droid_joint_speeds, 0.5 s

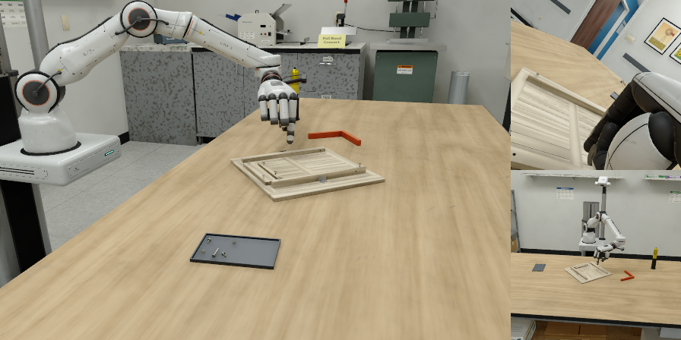R joints -30 51 65 -91 98 88, 773 146 829, 19 -36 -91, 36 -84 41, 0, tips 30 63 114, 24 68 177, 9 62 105, -14 57 94, -31 56 84. Torso joints 380. Base. Camera 1032 -1024 1167, -28 90 -34, 96 29 -1

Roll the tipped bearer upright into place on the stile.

[-0.09, 0.01, 0.18, -0.29, -0.24, 0.16, 1.00, 0.000, 0.000, 0.000, 0.000, 0.000, 0.000, 0.000, 0.000, 0.000, 0.000, 0.000, 0.000, 0.000, 0.000, 0.000, 0.000, 0.000, 0.000, 0.000]
